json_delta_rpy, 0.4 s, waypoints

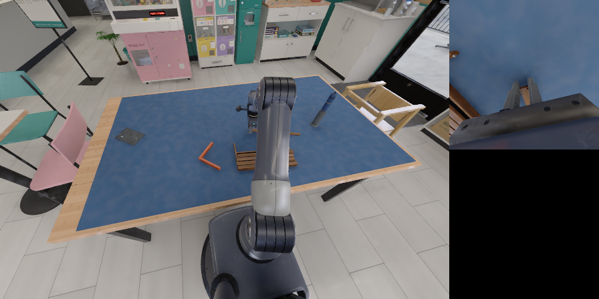R 613 -147 25, 0 0 -100, 97 -26 0, 19. Base. Camera 14 138 687, 59 -12 -80, -20 -98 0

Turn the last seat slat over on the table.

{"arm": {"position": {"x": -0.9, "y": 0.9, "z": -10.5}, "grip": 0.31}, "base": {"forward": -0.1, "left": 0.0, "turn_left": 0.0}}
